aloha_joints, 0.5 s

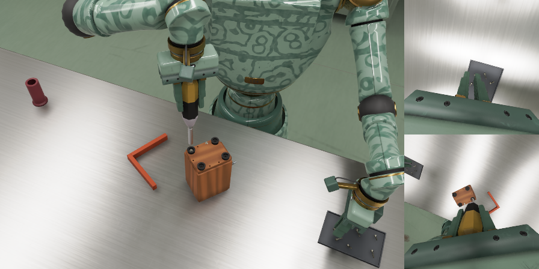R joints 108 34 -71 102 147 -136 98, 496 -138 324, 12 4 -99, 39 -92 1, 33. L joints 51 16 -14 80 82 -131 137, 605 230 65, 15 -21 -97, -94 26 -20, 12. Torso joints 259. Base. Camera 1066 -32 933, -62 -9 -78, -14 99 0
[0.895, 0.276, -0.253, 1.396, 1.437, -2.294, 2.394, 0.11, 1.887, 0.589, -1.231, 1.789, 2.561, -2.370, 1.710, 0.30, 0.259, 0.000, 0.000, 0.000]

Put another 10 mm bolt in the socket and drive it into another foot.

[1.051, 0.272, -0.359, 1.048, 1.294, -2.269, 2.135, 0.11, 1.891, 0.589, -1.232, 1.787, 2.566, -2.371, 1.711, 0.00, 0.259, 0.000, 0.000, 0.000]
